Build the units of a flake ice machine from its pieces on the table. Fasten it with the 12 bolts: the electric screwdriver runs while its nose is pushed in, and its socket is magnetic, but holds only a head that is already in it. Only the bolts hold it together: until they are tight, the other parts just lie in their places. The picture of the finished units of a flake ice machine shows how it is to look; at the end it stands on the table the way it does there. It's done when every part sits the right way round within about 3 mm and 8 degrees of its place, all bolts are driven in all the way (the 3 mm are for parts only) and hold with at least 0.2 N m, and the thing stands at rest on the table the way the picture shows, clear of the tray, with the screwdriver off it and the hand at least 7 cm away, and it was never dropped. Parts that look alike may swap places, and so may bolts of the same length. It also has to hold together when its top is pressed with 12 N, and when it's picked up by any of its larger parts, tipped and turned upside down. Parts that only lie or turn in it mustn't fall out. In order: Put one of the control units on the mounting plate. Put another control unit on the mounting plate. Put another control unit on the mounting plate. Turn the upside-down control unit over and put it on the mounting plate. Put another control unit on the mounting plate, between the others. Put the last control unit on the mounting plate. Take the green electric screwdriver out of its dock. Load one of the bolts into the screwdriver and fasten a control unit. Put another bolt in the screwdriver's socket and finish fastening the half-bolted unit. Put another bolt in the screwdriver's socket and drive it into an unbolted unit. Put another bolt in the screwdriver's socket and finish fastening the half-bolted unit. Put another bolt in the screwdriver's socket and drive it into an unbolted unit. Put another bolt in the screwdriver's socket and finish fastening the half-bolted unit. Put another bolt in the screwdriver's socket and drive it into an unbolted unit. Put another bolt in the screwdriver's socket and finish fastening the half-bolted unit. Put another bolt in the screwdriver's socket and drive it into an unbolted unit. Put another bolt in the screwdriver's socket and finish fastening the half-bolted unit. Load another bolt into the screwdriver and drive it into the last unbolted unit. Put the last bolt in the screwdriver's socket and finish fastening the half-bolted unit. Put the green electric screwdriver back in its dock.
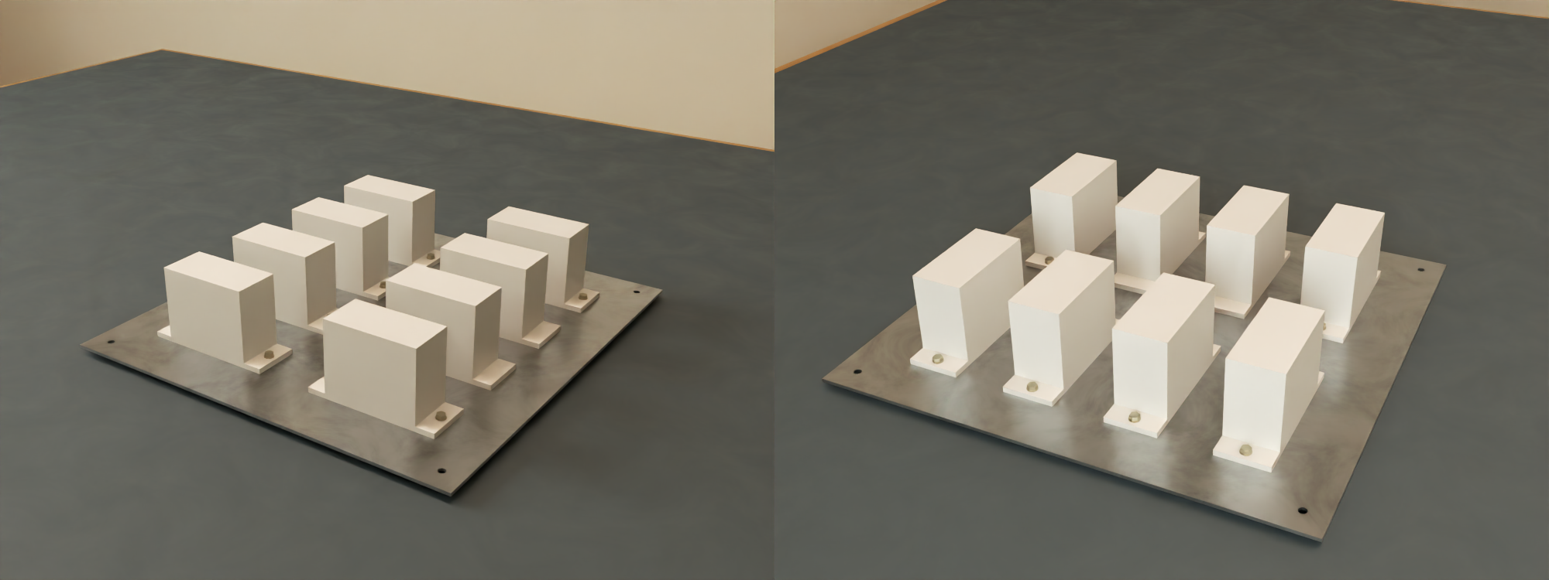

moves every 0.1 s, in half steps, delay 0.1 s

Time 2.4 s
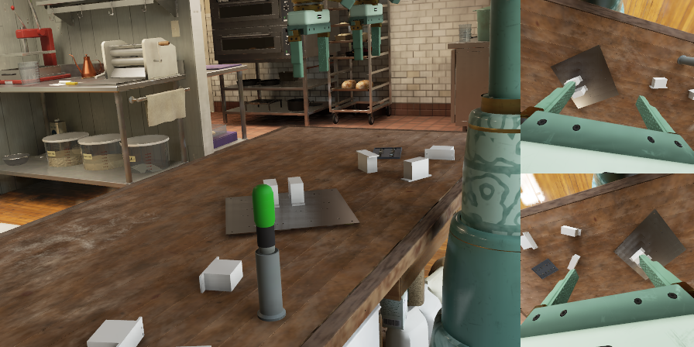C515 R564533639500600498449499414110e633476613 L523534572501600499448500415110e576475523

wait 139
R499508512498500504500 L490506492504500500500
R493520530497498512500 L471516483512502501500
R490532553493496520500 L447526474522504503500
R489542571489496527500 L426534469528504505500
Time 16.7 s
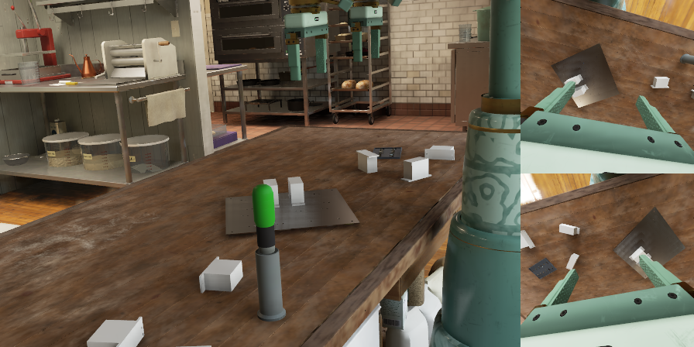C515 R563536643494600496450494414110e635476619 L519536570500600505447504415110e573476517

R488546585487496531500 L416540468534504504500
R488548593488496535500 L414542466536504504500
R490544589490496535500 L418540464534504506500
R494538582490496533500 L422538464532504506500
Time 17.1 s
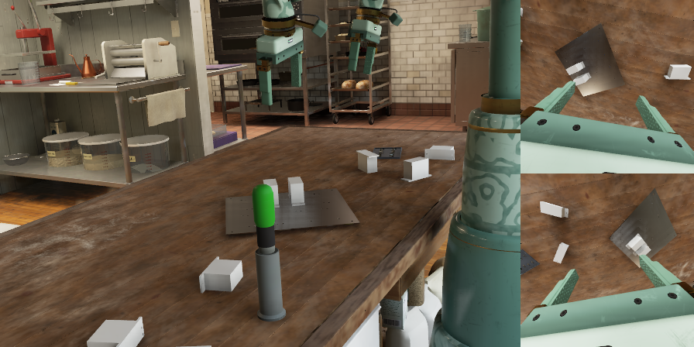C515 R561545658476596488455478413110e637474630 L504544564499597526444521420110e564474510

R493532570491498528500 L432534469528502505500
R493526560493498524500 L443528475524502505500
R492520546495498518500 L455522480520502505500
R496516536497498514500 L465518482514502503500
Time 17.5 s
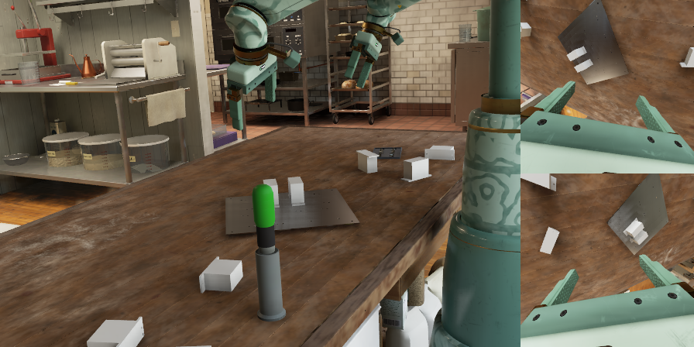C515 R559552673458588480463463414110e632469641 L490552558497589545441535427110e551469509

R499510522498500508500 L479510489508500502500
hold
R502500502500500502500 L500500498
hold
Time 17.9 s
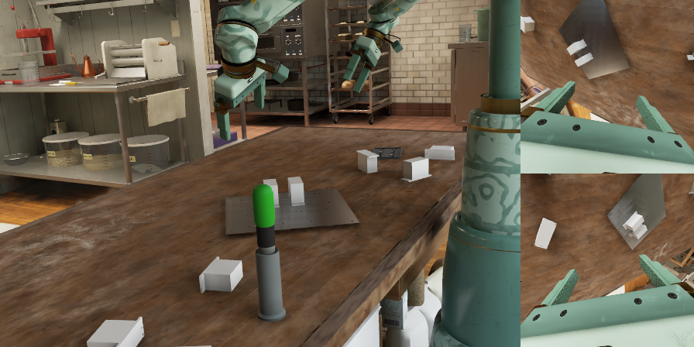C515 R558554678452585478466459415110e626464646 L485554556496586552441540430110e543463511

R500500500500500500500
hold
hold
hold
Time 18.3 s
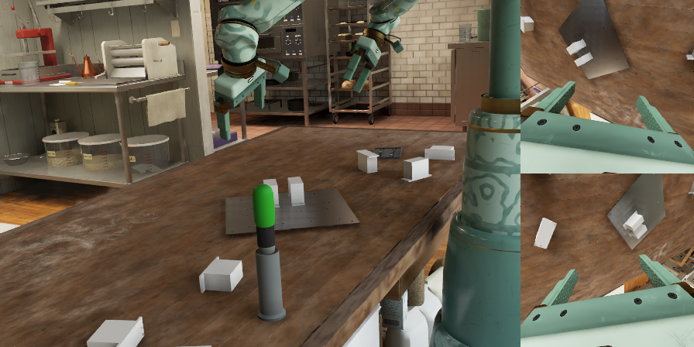C515 R558554678451585478467459415110e625463646 L485554556496586551441539430110e543463512

R502498498
hold
Re508510496 L500498500e504508496
Re512516495 Le508514494
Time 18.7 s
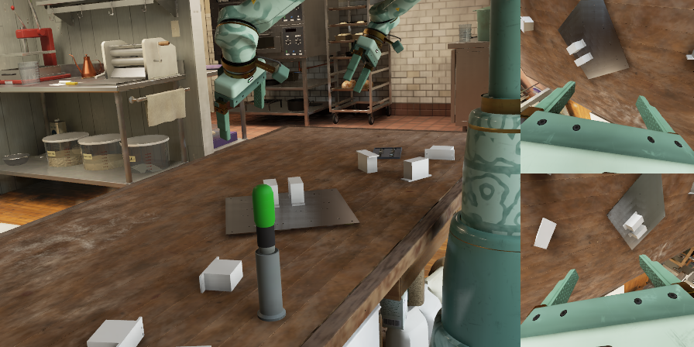C515 R558554678452585478467459415110e626463646 L485554556496586551441539430110e543463512

Re514520495 Le512520491
Re516520495 Le512522489
R500498500e516524495 Le513524487
Re518526493 Le513526487
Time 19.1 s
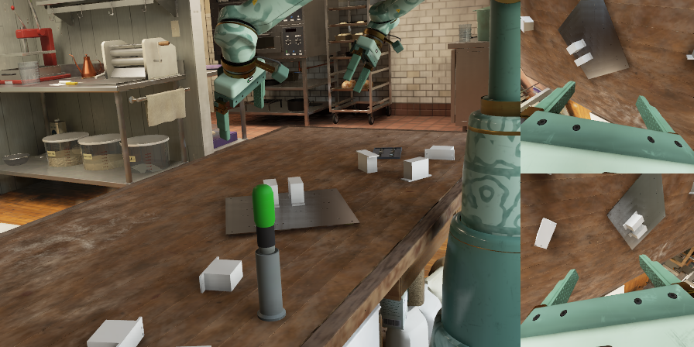C515 R558554678452585478467459415110e628467645 L485554556496586551441539430110e546467510

R500498500e518528495 Le513528487
Re520530495 Le513530487
Re520532495 Le513532487
Re518534495 Le513534487
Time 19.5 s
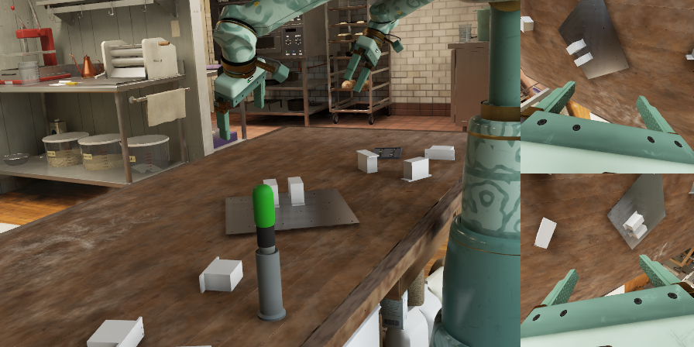C515 R558554678452585478467459415110e632473644 L485554556496586551441539430110e548473507

Re518536497 Le511536485
Re518536497 L500498500e511536485
Re518538499 Le509538488
Re516538499 Le509538488
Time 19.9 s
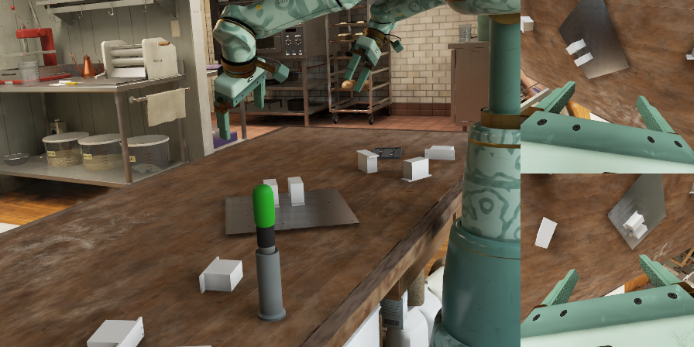C515 R558554678452585478467459415110e637483643 L485554556496586551441539430110e552483503

Re516540499 Le507540488
Re516540501 Le507540488
Re514542503 Le505542488
Re512542503 Le503542488
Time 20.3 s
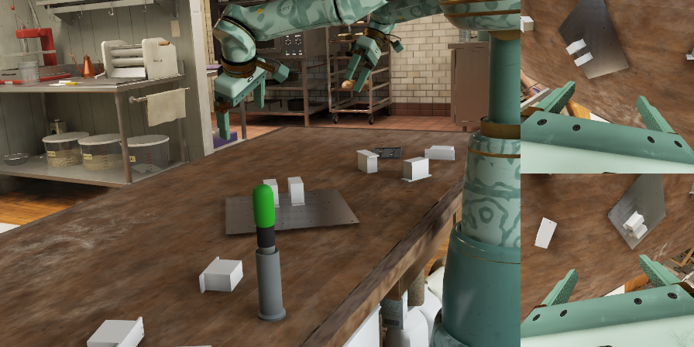C515 R558554678452585478467459415110e640489643 L485554556496586551441539430110e553489501

Re512542503 Le503542488
Re510542506 Le502542490
R500498500e510544506 Le500544490
Re508544508 Le497544488
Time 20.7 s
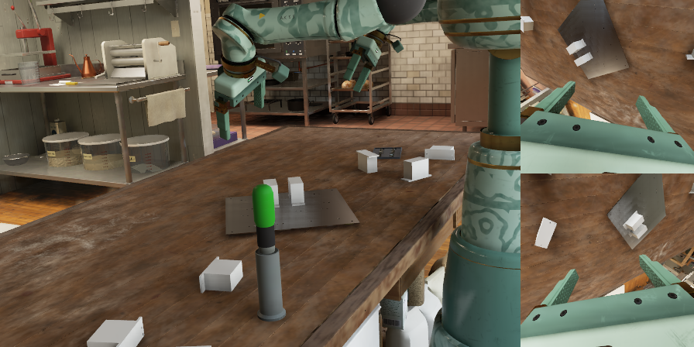C515 R558554678452585479467459415110e642498644 L485554556496586551441539430110e554499499

Re508544510 Le495544488
Re506542510 Le496544490
Re507542512 Le494544492
Re505544514 Le492544490
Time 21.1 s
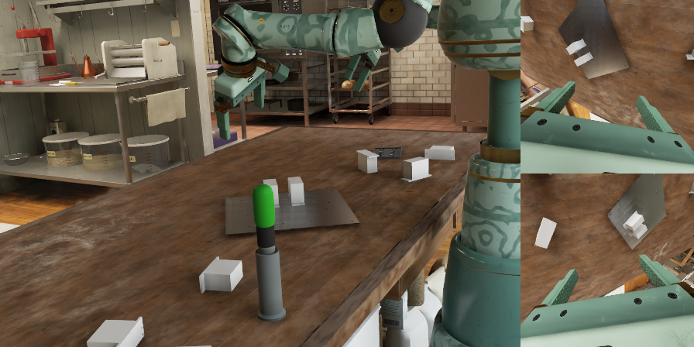C515 R558554678452585479467459415110e644508645 L485554556496586551441539430110e553508496

Re505544514 Le490544490
Re503542516 Le490544490
Re503544518 L500498500e488544491
Re501542518 Le486544491
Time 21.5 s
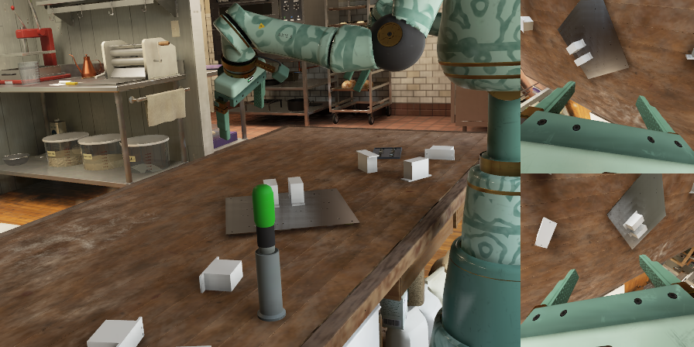C515 R558554678452585479467460415110e645516648 L485554556496586551441539430110e552517494

Re501542520 Le484544491
Re501542522 Le481542489
Re501540522 L500500500e479540489
Re499538524 Le479540489
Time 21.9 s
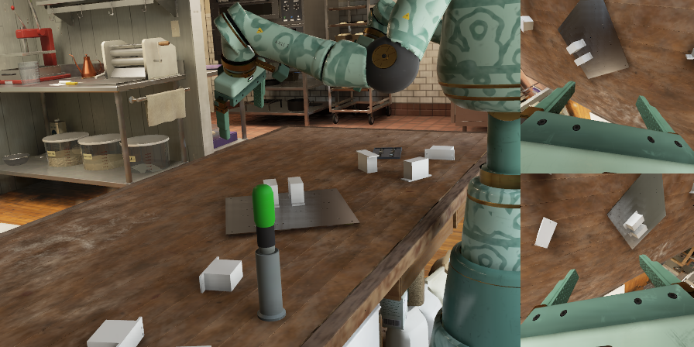C515 R558554678451585479467459415110e646525652 L485554556496586551441539430110e549526492

Re499538526 Le477538489
Re499534526 Le477536489
Re499532526 Le477534489
Re499530526 Le477532489
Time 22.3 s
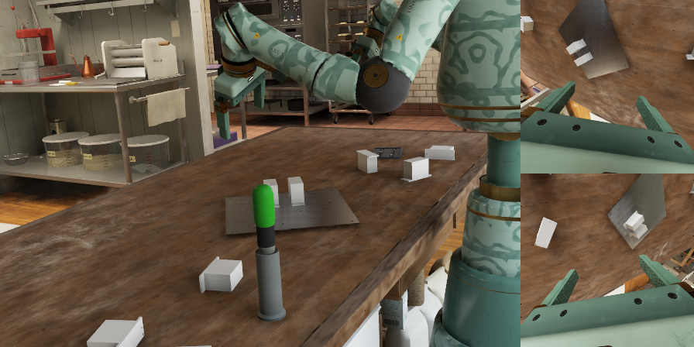C515 R558554678452585479467460415110e646533658 L485554556496586551441539430110e543535490

Re499528524 Le477528489
Re499524524 Le477524489
Re499522522 Le479522489
Re499520522 Le479520489
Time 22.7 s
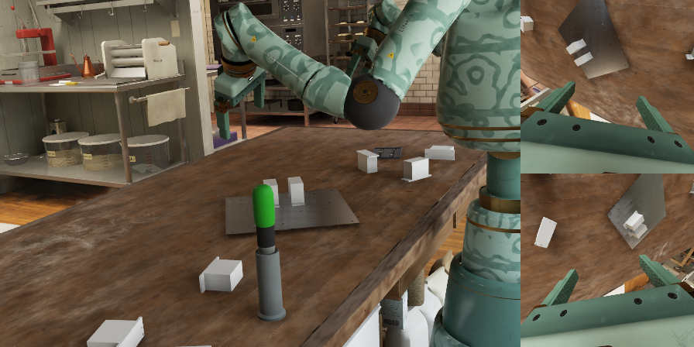C515 R558554678451585479467459415110e646539663 L485554556496586551441539430110e538540488

Re499518522 L500500500e479518489
Re499516520 Le482518491
R500500500e499516518 Le484516491
Re499514518 Le484514491
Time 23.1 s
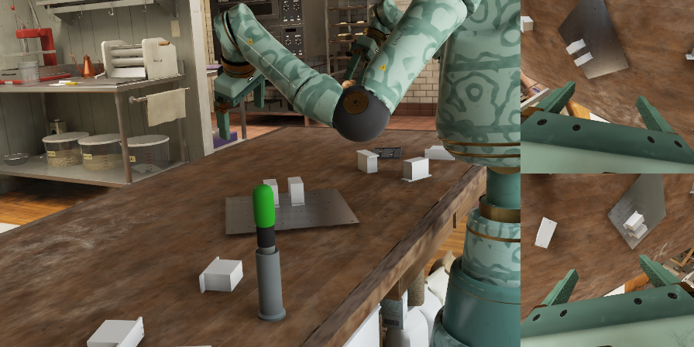C515 R558554678451585479467459415110e645542666 L485554556496586551441539430110e535543486

Re499512516 Le486512493
Re499512516 Le486512493
hold
Re499510512 L500502500e490510494
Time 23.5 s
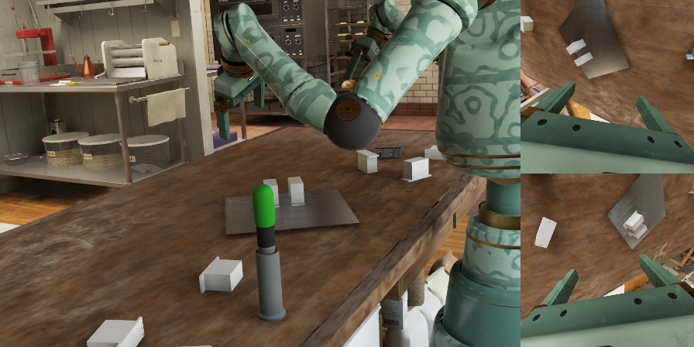C515 R558554678451585479467459415110e645545671 L485554556496586551441539430110e531546484

R502500500
Re501508512 L502502500e490510494
R500500500
hold
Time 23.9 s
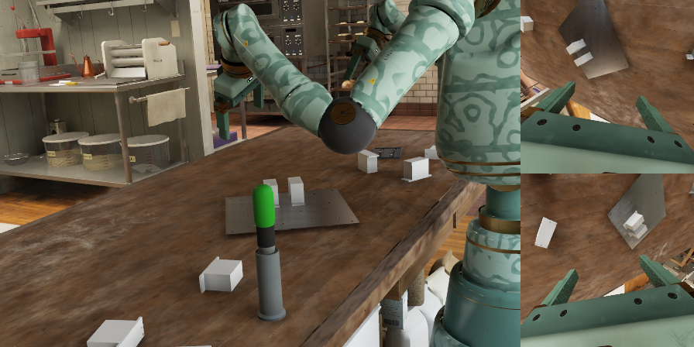C515 R558554678452585479467459415110e645546673 L485554556496586551441539430110e529547483

Le496504496
hold
hold
hold
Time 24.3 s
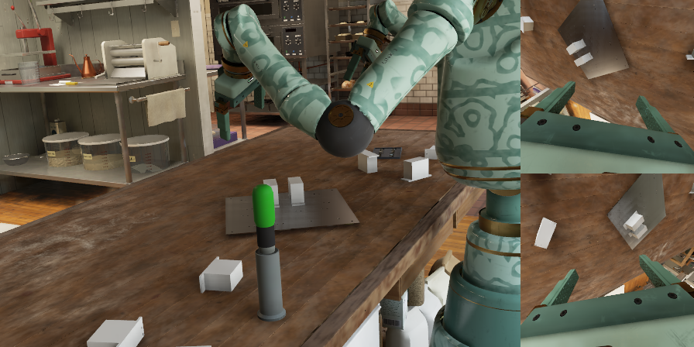C515 R558554678451585478467459415110e645546673 L485554556496586551441539430110e528548483

hold
hold
hold
hold
R500506500e519482519 L500506500e491484472
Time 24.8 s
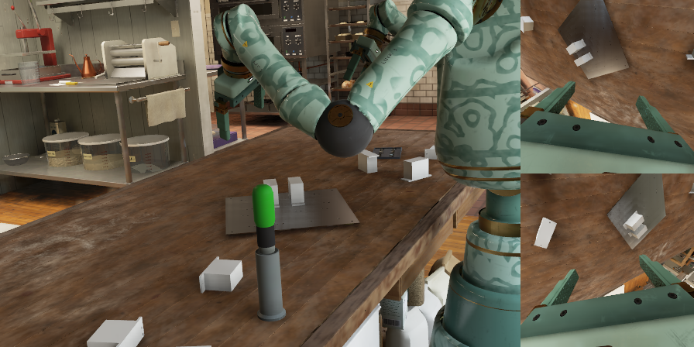C515 R558554678451585478467459415110e645546673 L485554556496586551441539430110e528548483

R500520500e542460544 L500520500e481460437
R500536500e549456554 L500536500e475456427
R500548500500500500500e540470548 L500550498e477468437
R500556500e530488539 L500556498e480484451
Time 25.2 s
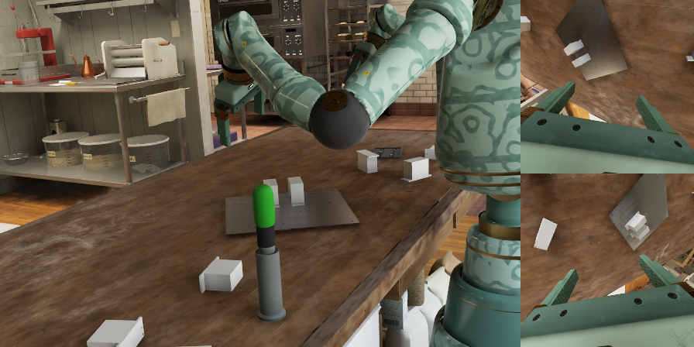C515 R558559678452585479467460415110e651540680 L485559556496586551441539430110e525542473

R502556500e521498531 L500554498e482494463
R502548500e517504527 L500548500e483500473
R502536500e511502522 L502536500e485500479
R502520500e509494518 L502520498e489494482
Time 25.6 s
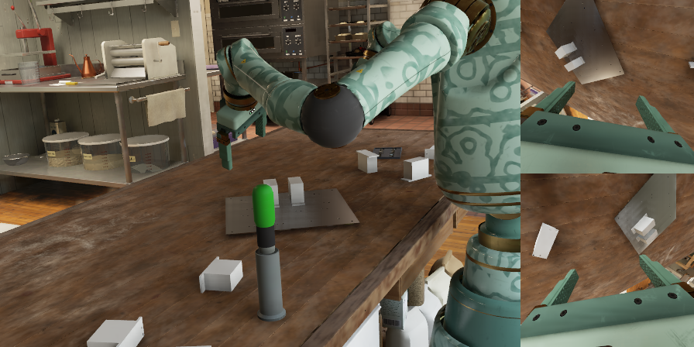C515 R558571678452585479467460415110e656539687 L484572556496586551441539430110e521540465

R502504500 L502504498
hold
hold
L500502500
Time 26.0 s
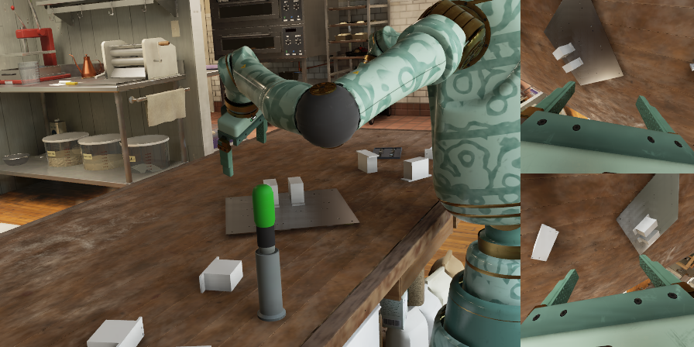C515 R558573678452585479467460415110e657538689 L485573555496586551441539430110e520539463

hold
hold
hold
hold
hold
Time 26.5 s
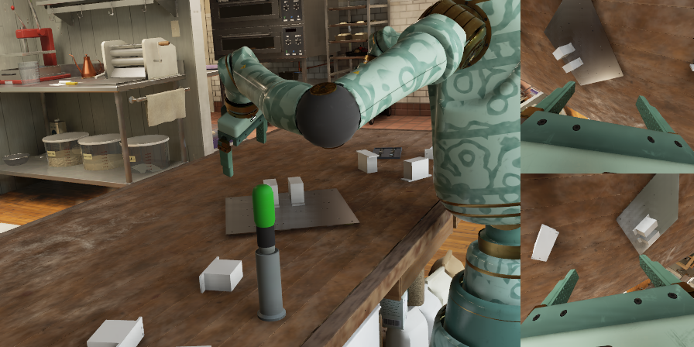C515 R558573678452585478467459415110e657538689 L485573556496586551441539430110e520539464

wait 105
R502500500
R512506509502498502500
R525516521502492502500
R535522528506482502500
R542526532510472502500
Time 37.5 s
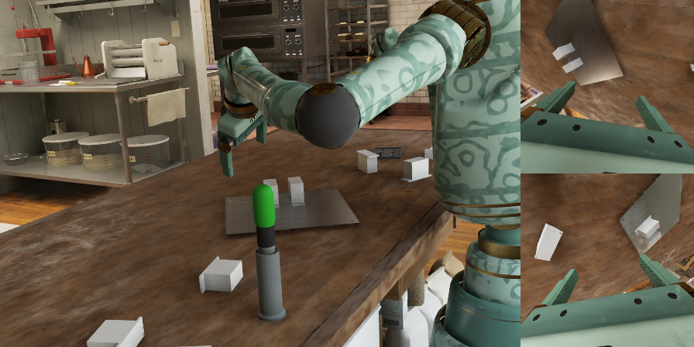C515 R562575681452585478471460413110e662536688 L485573555496586551441539430110e520539464

R544528532512466503500
R545530528512464505476
R543528530512462505500
R544528532512462505500
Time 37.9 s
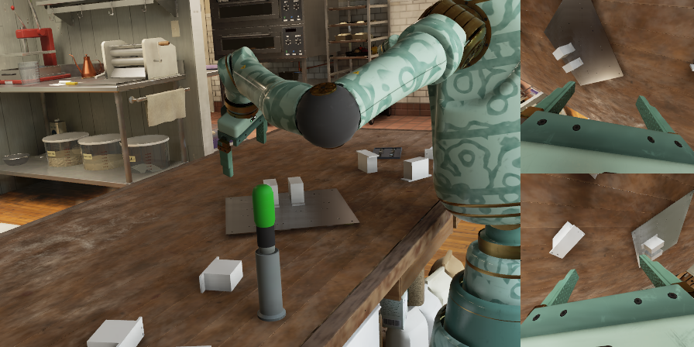C515 R569581687455585474491467406110e667533687 L485573556496586551441539430110e520539464

R542526534510464508500
R542526534510464508500
R542526532510464510500
R544526532508462510500
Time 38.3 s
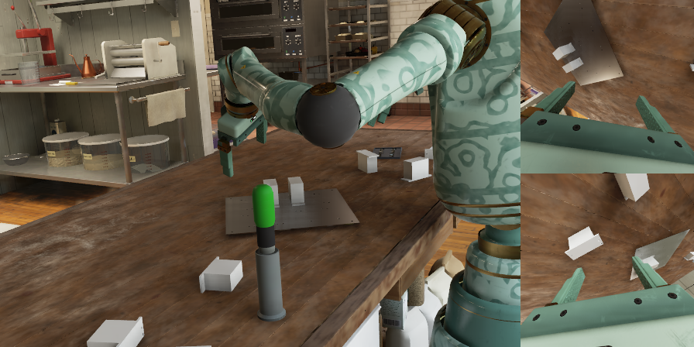C515 R579587694459585468523476406086e672529686 L485573556496586551441539430110e520539464

R544528532508462510500
R542530532509464512500
R540532532507464512500
R540530532505464512500
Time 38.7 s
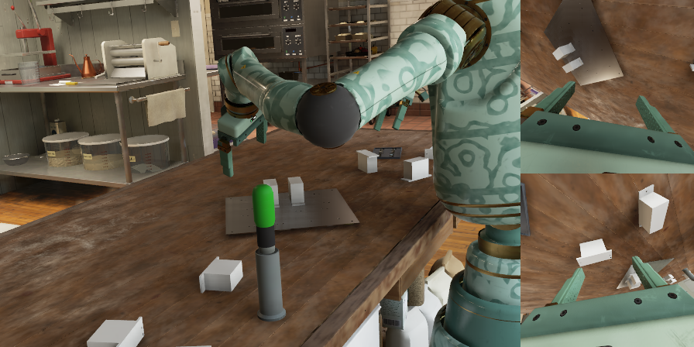C515 R587592700461584463546483413086e672530685 L485573556496586551441539430110e520539464

R540528532505464512500
R542528532503464512500
R544528532503464512500
R543528530501464512500
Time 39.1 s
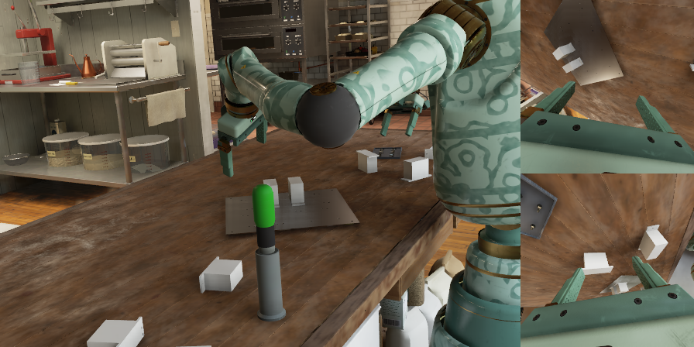C515 R596599707464582455569490428086e670536685 L485573556496586551441539430110e520539464

R539526528501468512500
R533522524500472510500
R527516521500478506500
R519510515500484504500
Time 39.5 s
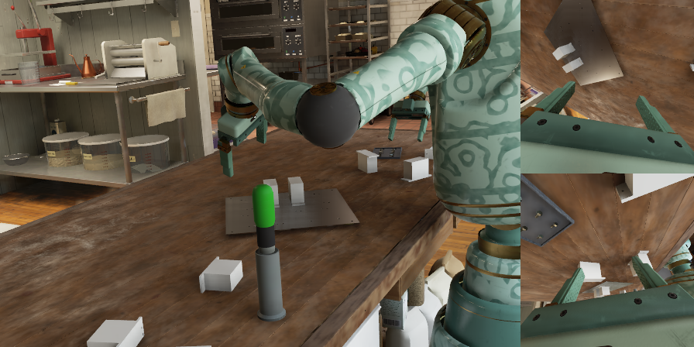C515 R605604713469579447585498447086e664544685 L485573556496586551441539430110e520539464

hold
R502502502
R502500500
hold
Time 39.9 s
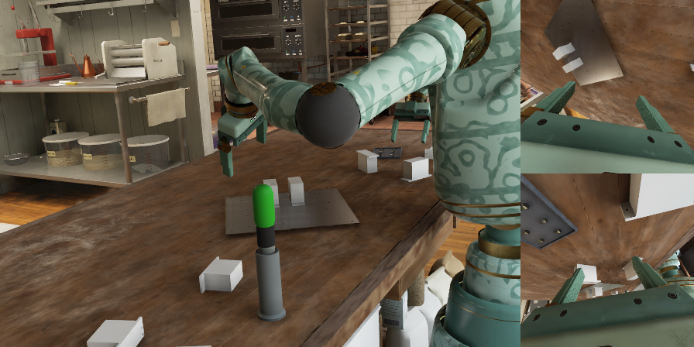C515 R607606715471578445588499453086e660546685 L485573556496586551441539430110e520539464

hold
B498498500
B494491500
B489483500
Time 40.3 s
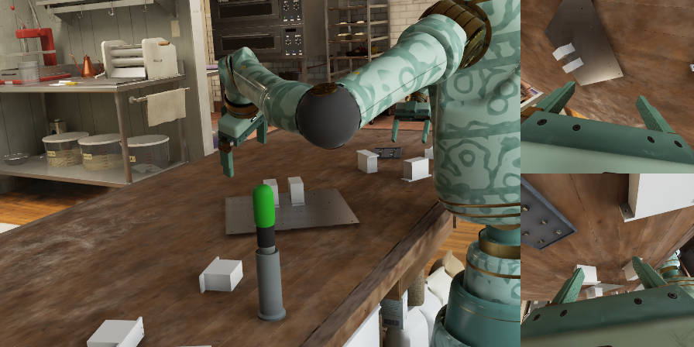C515 R608606715471578445588499453086e661545685 L485573556496586551441539430110e521539464

B484475500
B479469500
B477465501
B476464501
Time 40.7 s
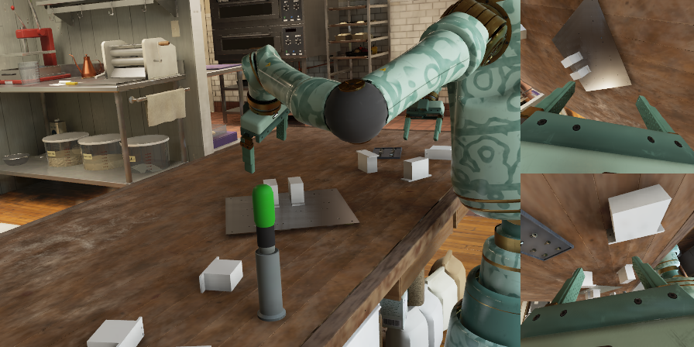C515 R621606721471578445588499453086e672545690 L498573562496586551441539430110e531539469

B476465500
B479469500
B483474500
B488481500
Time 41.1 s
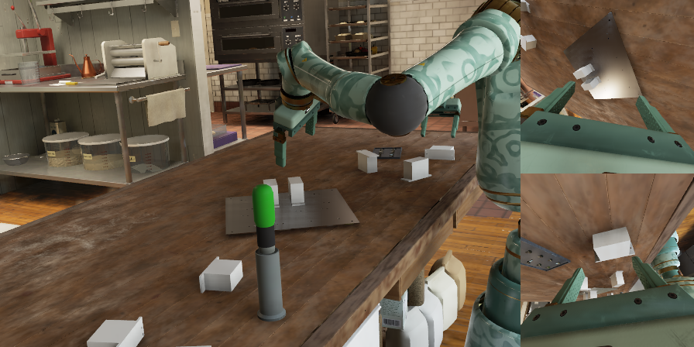C515 R637606729471578445588499453086e690545699 L515573569496586551441539430110e550539477

B493489500
hold
hold
hold
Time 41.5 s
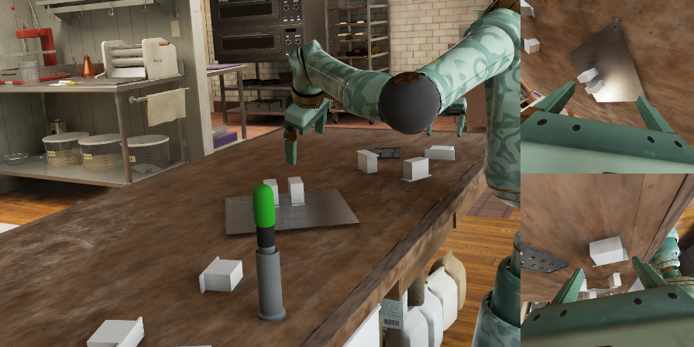C515 R640606730471578445588499453086e693545700 L517573571496586551441539430110e553539479

hold
hold
hold
hold
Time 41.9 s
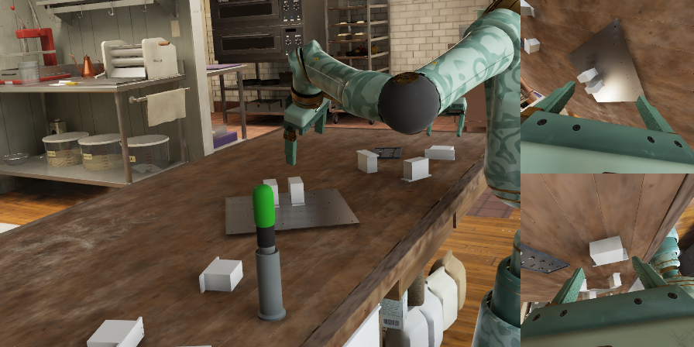C515 R640606730471578445588499453086e693545700 L517573571496586551441539430110e553539479

hold
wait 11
R500506496
R497524486
R493542478
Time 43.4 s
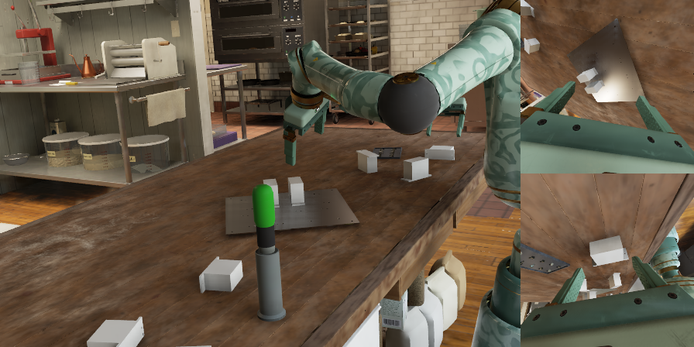C515 R640606730471578445588499453086e693546700 L517573571496586551441539430110e553539479

R489550473
R487550473
R489540477
R493526482
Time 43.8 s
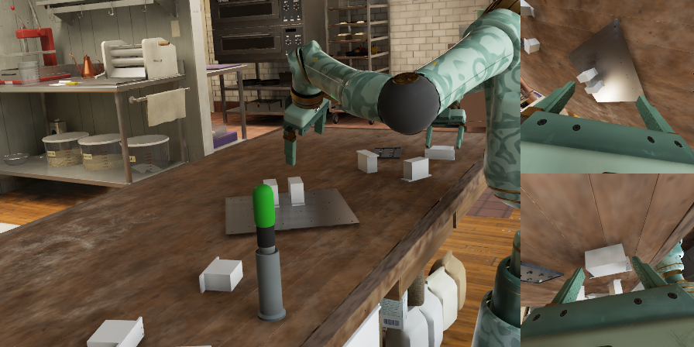C515 R637616724471578444588499453086e693551698 L517573571496586551441539430110e553539479

R498512490
hold
hold
R500498500500500500460
